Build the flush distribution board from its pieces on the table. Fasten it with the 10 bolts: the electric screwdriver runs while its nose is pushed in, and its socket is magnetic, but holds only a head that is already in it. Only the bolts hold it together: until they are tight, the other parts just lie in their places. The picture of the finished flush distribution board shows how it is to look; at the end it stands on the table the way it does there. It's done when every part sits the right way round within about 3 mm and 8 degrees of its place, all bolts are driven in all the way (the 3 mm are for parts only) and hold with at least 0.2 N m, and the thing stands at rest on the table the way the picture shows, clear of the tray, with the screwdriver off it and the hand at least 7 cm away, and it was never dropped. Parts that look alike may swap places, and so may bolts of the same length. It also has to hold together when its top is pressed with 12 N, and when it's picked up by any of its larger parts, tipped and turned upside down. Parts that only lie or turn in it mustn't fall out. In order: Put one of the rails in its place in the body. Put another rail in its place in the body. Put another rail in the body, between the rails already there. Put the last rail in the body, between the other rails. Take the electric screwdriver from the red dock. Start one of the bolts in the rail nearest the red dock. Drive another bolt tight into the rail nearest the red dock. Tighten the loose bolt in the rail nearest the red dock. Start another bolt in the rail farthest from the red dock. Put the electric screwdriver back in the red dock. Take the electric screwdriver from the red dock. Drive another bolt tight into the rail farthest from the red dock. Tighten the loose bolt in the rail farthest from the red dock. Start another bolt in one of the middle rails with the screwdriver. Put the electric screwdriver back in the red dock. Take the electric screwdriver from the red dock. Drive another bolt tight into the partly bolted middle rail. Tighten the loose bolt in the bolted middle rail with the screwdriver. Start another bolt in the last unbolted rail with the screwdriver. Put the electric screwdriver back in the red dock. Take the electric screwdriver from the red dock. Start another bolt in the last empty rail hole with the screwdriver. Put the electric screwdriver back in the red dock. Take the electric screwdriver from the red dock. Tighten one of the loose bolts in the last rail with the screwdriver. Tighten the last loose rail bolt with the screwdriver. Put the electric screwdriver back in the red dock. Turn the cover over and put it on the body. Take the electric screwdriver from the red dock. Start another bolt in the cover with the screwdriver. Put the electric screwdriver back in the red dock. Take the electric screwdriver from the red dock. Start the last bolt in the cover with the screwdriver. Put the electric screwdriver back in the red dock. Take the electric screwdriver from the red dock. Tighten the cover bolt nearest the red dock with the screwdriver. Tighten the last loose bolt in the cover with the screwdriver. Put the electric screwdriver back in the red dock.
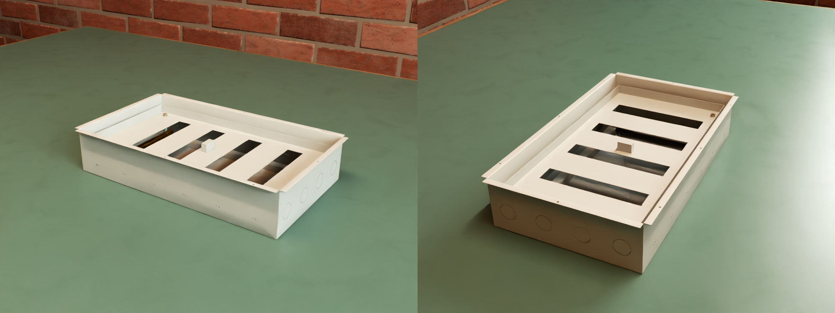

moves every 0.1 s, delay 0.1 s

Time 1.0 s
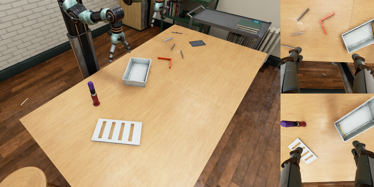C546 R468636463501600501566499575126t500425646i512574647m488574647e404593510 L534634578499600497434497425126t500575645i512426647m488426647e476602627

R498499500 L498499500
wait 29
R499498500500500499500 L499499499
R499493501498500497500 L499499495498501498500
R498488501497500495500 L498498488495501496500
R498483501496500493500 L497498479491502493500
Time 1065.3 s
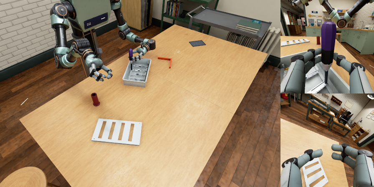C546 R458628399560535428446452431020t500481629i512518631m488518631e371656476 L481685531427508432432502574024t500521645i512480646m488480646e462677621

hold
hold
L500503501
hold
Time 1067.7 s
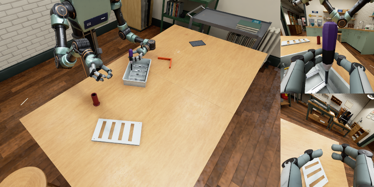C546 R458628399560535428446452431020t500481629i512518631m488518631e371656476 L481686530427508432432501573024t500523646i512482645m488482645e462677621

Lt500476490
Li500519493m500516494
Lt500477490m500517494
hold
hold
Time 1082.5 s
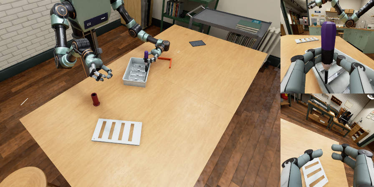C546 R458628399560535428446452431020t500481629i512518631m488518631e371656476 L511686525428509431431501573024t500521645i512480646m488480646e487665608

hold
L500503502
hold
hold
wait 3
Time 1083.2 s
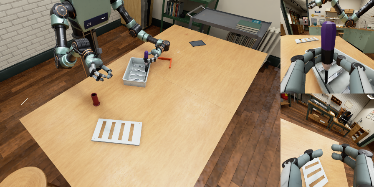C546 R458628399560535428446452431020t500481629i512518631m488518631e371656476 L511686525428509431431502573024t500521645i512480646m488480646e487665607

hold
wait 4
L499501502
L499499501
L499498501
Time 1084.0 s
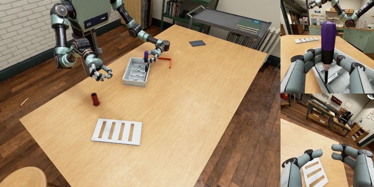C546 R458628399560535428446452431020t500481629i512518631m488518631e371656476 L511686525428509431431501573024t500521645i512480646m488480646e487665608

L499498501500498500500
L499498502500496500500
L498498502500496500500
L499498501500497499500
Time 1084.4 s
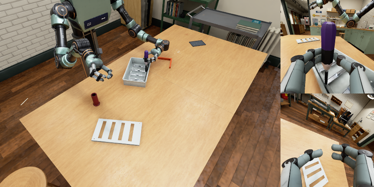C546 R458628399560535428446452431020t500481629i512518631m488518631e371656476 L511685525430509429429501571024t500521645i512480646m488480646e486666610

L499498501500500500500
L499498500500502500500
L499497500500503500500
L499496500
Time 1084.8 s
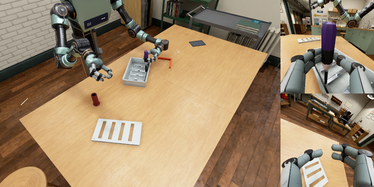C546 R458628399560535428446452431020t500481629i512518631m488518631e371656476 L511685525431510429428501570024t500521645i512480646m488480646e485667610

L499495500500501500500
hold
L499496501500501500500
L499497501
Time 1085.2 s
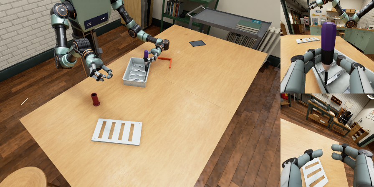C546 R458628399560535428446452431020t500481629i512518631m488518631e371656476 L511684524429510430430501571024t500521645i512480647m488480646e486666609

hold
hold
hold
hold
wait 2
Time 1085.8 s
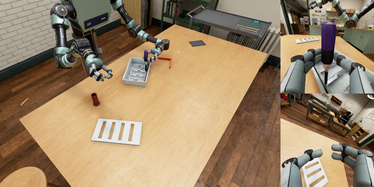C546 R458628399560535428446452431020t500481629i512518631m488518631e371656476 L511684524428510431431501572024t500521645i512480646m488480646e486666609

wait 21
Lt500478491
hold
hold
hold
hold
hold
hold
hold
hold
hold
hold
hold
hold
hold
hold
hold
hold
L499496501
L499494501
L500488501
L500481501
L499473501
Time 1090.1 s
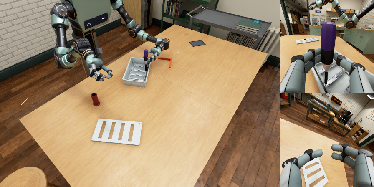C546 R458628399560535428446452431020t500481629i512518631m488518631e371656476 L511681524428510431431501572024t500521645i512480646m488480646e486666609

L498467500499500500500
L498469500
L499474501
L500481502
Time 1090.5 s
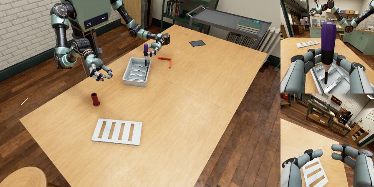C546 R458628399560535428446452431020t500481629i512518631m488518631e371656476 L511669524428510431431501572024t500521645i512480646m488480646e487666611

L500488502
hold
hold
hold
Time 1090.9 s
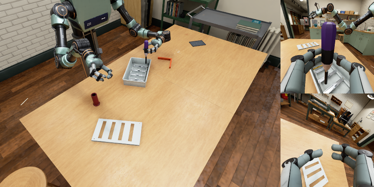C546 R458628399560535428446452431020t500481629i512518631m488518631e371656476 L511664524428510431431501572024t500521645i512480646m488480646e487665612

hold
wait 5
B500502500
B500507500
B500515500
